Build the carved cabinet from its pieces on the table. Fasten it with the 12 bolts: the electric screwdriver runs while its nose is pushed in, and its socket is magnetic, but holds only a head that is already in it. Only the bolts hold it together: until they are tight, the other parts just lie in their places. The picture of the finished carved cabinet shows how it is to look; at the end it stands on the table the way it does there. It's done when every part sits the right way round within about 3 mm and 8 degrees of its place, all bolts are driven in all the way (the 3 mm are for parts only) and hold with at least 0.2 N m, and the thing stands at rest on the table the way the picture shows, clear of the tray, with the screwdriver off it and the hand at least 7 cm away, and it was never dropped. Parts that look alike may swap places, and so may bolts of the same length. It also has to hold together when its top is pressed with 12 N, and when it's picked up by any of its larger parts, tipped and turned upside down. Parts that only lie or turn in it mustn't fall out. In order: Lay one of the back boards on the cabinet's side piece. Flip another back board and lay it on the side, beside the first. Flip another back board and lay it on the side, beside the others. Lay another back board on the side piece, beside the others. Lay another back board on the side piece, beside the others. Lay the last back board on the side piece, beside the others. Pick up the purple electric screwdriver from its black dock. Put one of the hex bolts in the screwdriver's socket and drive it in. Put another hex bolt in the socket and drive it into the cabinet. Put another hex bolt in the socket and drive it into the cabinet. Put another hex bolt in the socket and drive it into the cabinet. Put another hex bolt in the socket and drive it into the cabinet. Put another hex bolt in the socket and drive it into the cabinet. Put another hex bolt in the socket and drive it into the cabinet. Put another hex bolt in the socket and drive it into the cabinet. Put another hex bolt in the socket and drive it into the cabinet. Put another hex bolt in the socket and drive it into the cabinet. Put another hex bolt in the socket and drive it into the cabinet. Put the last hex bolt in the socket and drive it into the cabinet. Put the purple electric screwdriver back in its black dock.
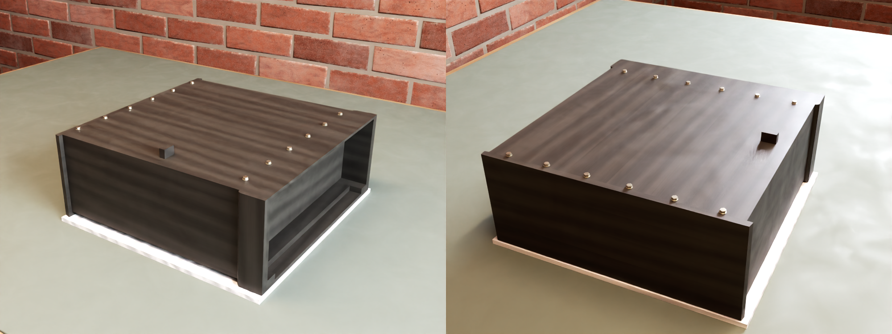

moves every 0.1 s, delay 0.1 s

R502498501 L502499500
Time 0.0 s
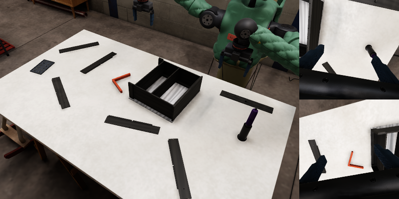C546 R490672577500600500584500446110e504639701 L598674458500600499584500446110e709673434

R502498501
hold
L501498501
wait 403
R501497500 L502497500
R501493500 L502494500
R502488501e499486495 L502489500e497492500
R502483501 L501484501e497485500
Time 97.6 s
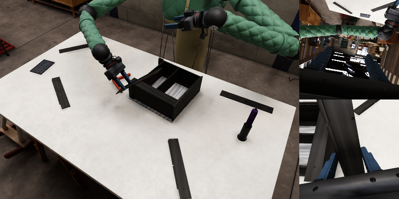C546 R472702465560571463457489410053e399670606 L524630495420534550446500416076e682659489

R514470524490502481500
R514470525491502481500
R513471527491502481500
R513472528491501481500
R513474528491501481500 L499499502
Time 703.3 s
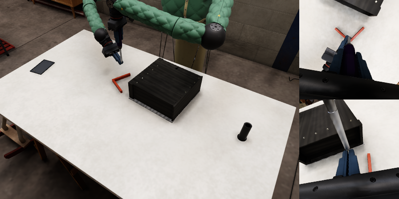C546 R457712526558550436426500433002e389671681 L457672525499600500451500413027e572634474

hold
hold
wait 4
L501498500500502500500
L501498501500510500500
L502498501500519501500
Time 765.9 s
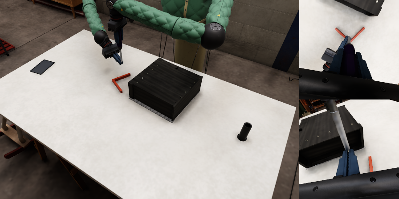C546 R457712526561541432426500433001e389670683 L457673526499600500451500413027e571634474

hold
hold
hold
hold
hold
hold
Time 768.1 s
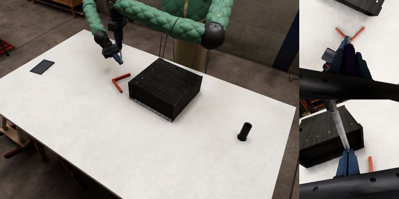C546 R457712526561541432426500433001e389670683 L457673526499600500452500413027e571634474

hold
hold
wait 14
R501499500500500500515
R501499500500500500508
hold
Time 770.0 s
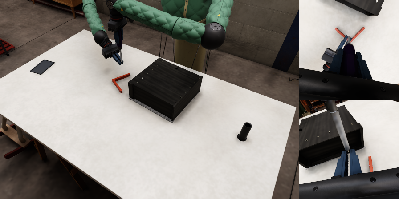C546 R457712526561541432426500433016e389670683 L457673526499600500451500413027e571634474

R502498501
hold
hold
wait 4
R500499502 L503495500
R494500508 L505488499
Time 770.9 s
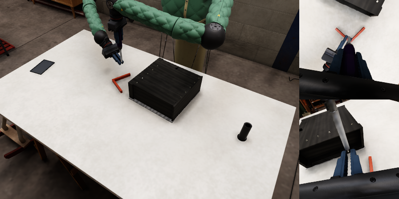C546 R457712526561541432426500433008e389670683 L457673526500600500451500413027e571634474

R489500515e501495513 L510483492
R485497521501500502500 L521486481
R482493524504500504506 L532491470
R478490526509500508500 L539496463
R475486528513500512518 L540497461
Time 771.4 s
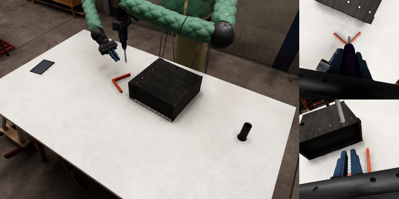C546 R450712535560545434426500433013e388664691 L466669517499600500452500413027e581632471

R472483534516500515500 L541500461e545499492
R470482538518500516512 L540503463
R467479541519500517500 L542503462
R467478541519500517512 L542503462
R466478542519500517500 L543503460
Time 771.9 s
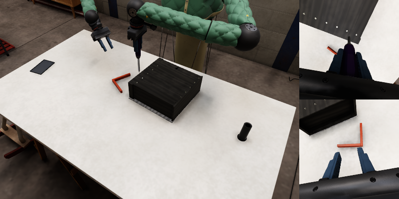C546 R434703554543576451425500433048e384644702 L487670497499600500451500413027e606632467

R467477541519500517509 L542504460e544500501
R467475541519499517500e499479506 L543505459
R467474542519499517500 L543505459
R468476541518500516500 L542504461
R471479539517500515500 L540505462
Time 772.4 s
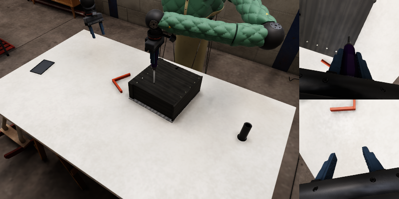C546 R417692575517596480426499433059e384630710 L508674476499600500451500413027e631631468

R476481533515500513500 L539504463
R480484526512500510500 L539505463
R486487519507500506500 L537506465
R492491513 L532507470
R497495507501499501500 L525508478
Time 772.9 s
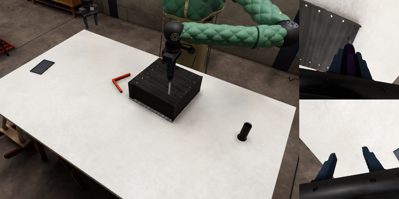C546 R406684589501600499425500434059e385625714 L527677457499600501451500413027e651631472

L517506486e508500502
R501498501501500500500e497504492
L503499498
hold
hold
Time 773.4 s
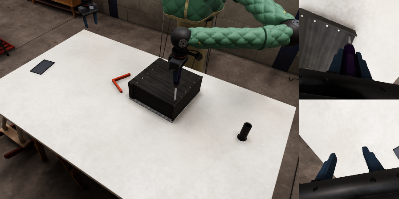C546 R405683590500600500426500433059e386625715 L532680451500600500451500413027e657631474

hold
R501498500
hold
hold
hold
L501498501
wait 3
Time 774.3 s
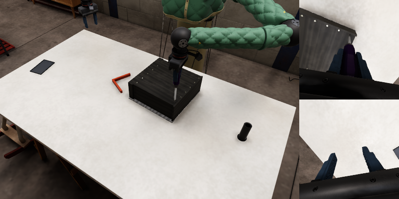C546 R405684590501600500426500433059e386625715 L532680452500600500451500413027e657631474

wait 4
L503500498
L505503496
L505503496
L504501498
L503500500
hold
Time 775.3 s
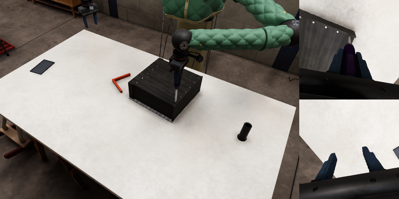C546 R405683590501600500426500433059e386625715 L533681450500600500451500413027e658631474

hold
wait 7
L501499501
L501501501
L501502501
hold
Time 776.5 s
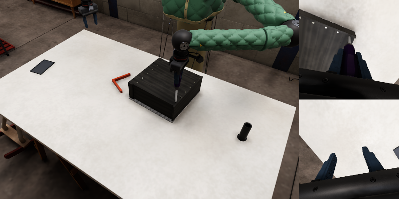C546 R405684590501600500426500433059e386625715 L533682450500600500451500413027e658632474

L501499501
hold
hold
L502498500
hold
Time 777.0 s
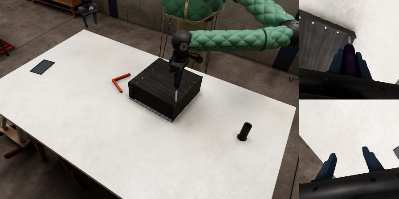C546 R405684590501600500426500433059e386625715 L533683451500600500451500413027e658632474

hold
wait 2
L501500501
L501501500
L501502500
L501503500
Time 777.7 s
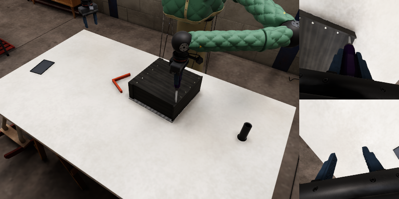C546 R405683590501600500426500433059e386625715 L533684450500600501451500413027e658632474

L501505500
L501505500
L501505500499500501500
hold
hold
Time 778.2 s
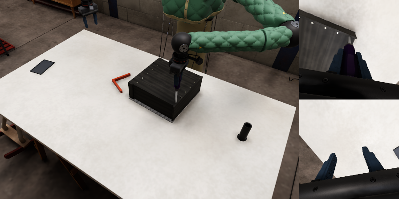C546 R405684590501600500426500433059e386625715 L533685450500600501452501413027e657633474

hold
hold
L502504500
hold
hold
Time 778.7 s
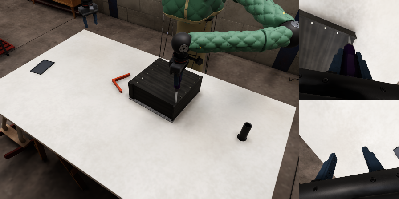C546 R405684590501600500426500433059e386625715 L533685450500600501452501412027e657633474

hold
hold
L501504501
hold
hold
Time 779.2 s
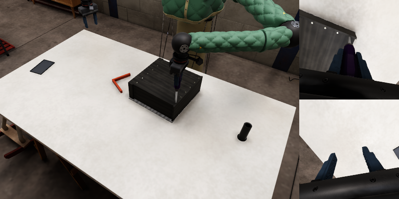C546 R405684590501600500426500433059e386625715 L533685450500600501452500412027e658633474

hold
hold
hold
hold
L501504500
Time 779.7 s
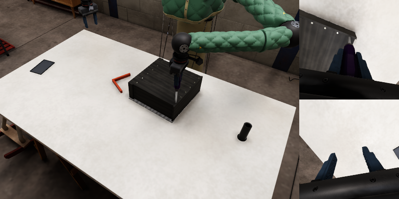C546 R405684590501600500426500433059e386625715 L533685451500600500452500413027e658633474

hold
hold
hold
L502504500
hold
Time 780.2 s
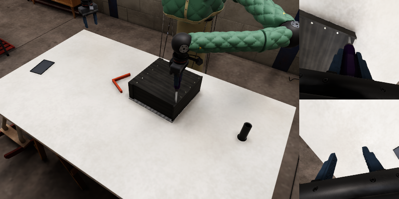C546 R405683590501600500426500433059e386625715 L533685450500600500452500412027e657633474

hold
hold
L501504500
hold
hold
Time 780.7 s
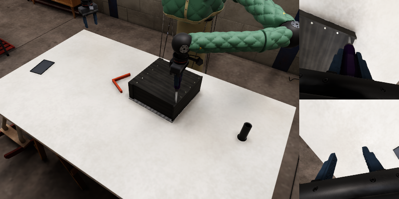C546 R405683590501600500426500433059e386625715 L533686450500600501452500412027e658633474

L502504500
hold
hold
hold
hold
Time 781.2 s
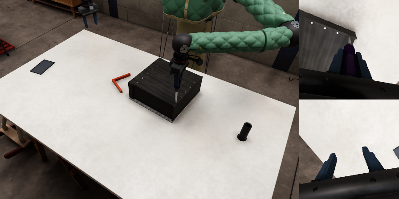C546 R405683590501600500426500433059e386625715 L534686450499600501452500413027e658633474

hold
hold
hold
hold
hold
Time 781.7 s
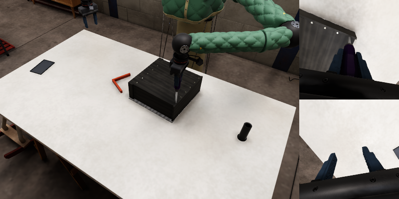C546 R405683590501600500426500433059e386625715 L534686450499600501452500412027e658633474

hold
hold
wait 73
L501501500
L501495501
L502489500
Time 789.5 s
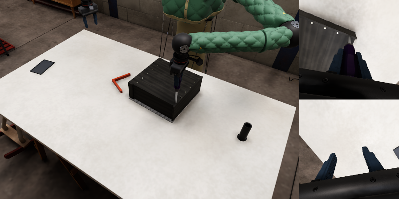C546 R405683590501600500426500433059e386625715 L533685450500600501452500413027e658633474

L507482498
R502498501 L516476495499498500500
L529477491500495500500
L541483487500493500500
L551489482500491500500e534492514
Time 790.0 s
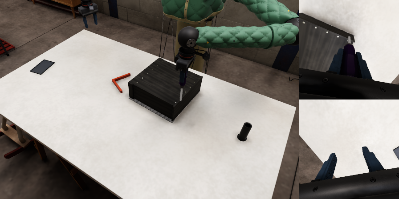C546 R405684590501600500426500433059e386625715 L541677447500600500455500410027e663630476

L554493480500491500500
L553495480500491500500
L552498481500491500500
L554500480500490500500
L554502480500490500500
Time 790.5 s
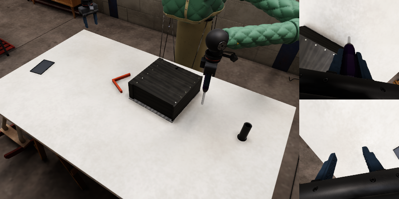C546 R405683590500600500426500433059e386624715 L567675437499600500470500405027e683627485

L553502481500491500500e527494518
L552504481500491500500
L552504481500491500500
L552507480500490499500
L551506480499490499500
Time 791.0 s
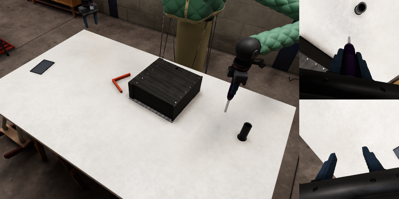C546 R406683590500600500426500433059e386624715 L594678427499600500487500401027e699624496

L549508482499491500500
L545510485500492500500
L539513488500494500500
L528513492500496500500
L517510496
